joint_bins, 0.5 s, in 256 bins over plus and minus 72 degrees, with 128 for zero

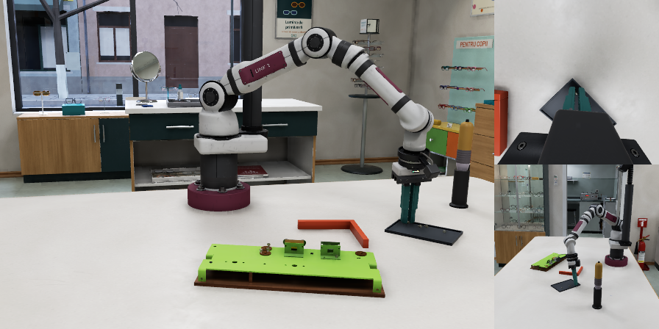R joints -50 58 74 -2 60 -147, 279 406 19, -16 9 -98, 13 99 7, 6. Camera 1318 -231 385, -95 22 -20, 23 97 1

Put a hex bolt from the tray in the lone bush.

132 125 130 129 128 137 1
